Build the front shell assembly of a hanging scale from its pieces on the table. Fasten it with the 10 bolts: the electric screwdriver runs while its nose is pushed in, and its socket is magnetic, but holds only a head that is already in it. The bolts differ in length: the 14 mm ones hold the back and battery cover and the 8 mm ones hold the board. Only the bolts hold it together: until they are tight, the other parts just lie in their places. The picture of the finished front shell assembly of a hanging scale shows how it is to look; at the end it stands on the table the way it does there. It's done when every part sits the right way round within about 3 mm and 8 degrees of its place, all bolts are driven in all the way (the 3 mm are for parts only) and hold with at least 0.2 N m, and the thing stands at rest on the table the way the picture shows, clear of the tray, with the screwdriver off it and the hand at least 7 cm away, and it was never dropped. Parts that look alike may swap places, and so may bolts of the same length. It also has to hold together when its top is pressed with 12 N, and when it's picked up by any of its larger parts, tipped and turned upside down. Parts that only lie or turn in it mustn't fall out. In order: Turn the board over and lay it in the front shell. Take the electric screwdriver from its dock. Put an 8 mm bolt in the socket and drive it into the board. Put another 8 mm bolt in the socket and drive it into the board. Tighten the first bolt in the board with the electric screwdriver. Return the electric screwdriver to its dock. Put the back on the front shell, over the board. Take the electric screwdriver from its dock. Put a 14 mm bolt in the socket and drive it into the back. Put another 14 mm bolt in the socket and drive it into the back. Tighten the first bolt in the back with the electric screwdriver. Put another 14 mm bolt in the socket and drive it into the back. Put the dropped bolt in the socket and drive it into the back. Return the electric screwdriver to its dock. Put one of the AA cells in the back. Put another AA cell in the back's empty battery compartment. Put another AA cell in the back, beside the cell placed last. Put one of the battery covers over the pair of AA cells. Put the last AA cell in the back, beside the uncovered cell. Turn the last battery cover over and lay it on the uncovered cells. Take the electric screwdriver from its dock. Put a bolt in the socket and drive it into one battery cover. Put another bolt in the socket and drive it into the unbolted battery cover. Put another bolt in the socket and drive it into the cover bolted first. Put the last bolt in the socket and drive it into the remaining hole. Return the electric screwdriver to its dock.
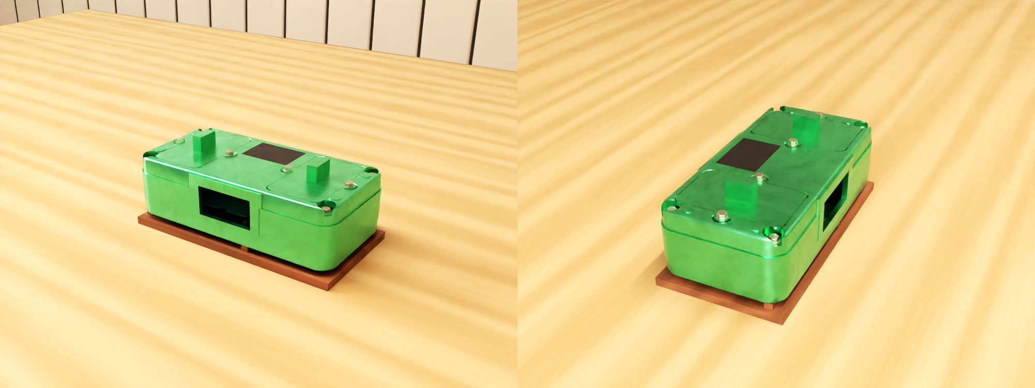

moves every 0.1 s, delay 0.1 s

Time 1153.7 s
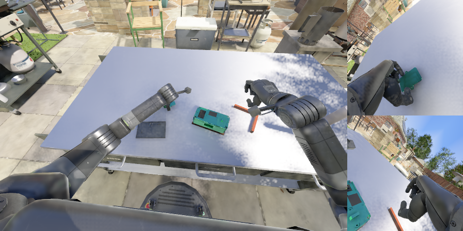C554 R576600344501589545490455589014t517527607i517567608m506543574r490540566l479539559e616603242 L489644373500600501532501405022t517479606i517428608m506456568r490459561l479459555e435606298 E506551

R486496504492499521500 L499477500
R484495504491499524500 L500476500500500499500
R483496504491499525500 L501476498499500498500
R483495504491499526500 L502476497499500497500
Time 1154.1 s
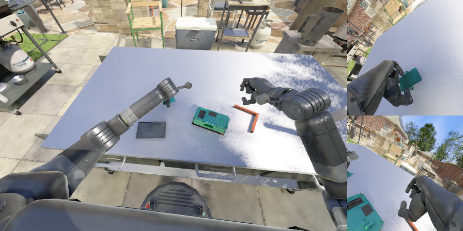C554 R570599346476590536500463593014t517526607i517567608m506543574r490540566l479539559e613604246 L489636373501600501532501405022t517479606i517428608m506456568r490459561l479459555e434604301 E506551

R483496503490499526500 L503476495499500495500
R483496503490499526500 L506475493499499491500
R483496503490499526500 L508474491498499488500
R483496503491499526500 L510473490498499485500
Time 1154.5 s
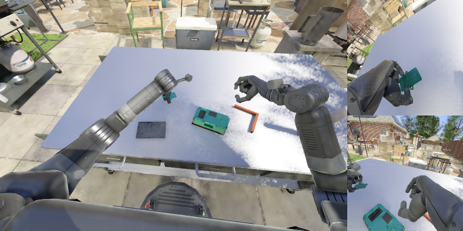C554 R562597347444579524510478597014t517526607i517567608m506543574r490540566l479539559e609607250 L491627371508600500532498405022t517479606i517428608m506456568r490459561l479459555e434602302 E506551

R482497503491499526500 L510473489498498484500
R481498503491499526500 L510472489497498483500e499501499
R481498504490499526500 L510473489497499484500
R481498504490499526500 L510472490498499484500
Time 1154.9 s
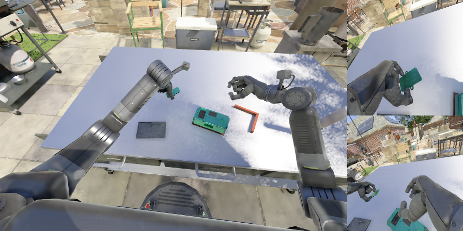C554 R555595349418556514513495599014t517526607i517567608m506543574r490540566l479539559e603612252 L496616367529596497533487406022t517479606i517428608m506456568r490459561l479459555e434603301 E506551

R481499503491499526500 L512472490498499483500
R480499503491499525500 L513472491497498483500e501499501
R480500504490499526500 L513472491497499483500e497496504
R480499504490499526500 L512473491497499484500
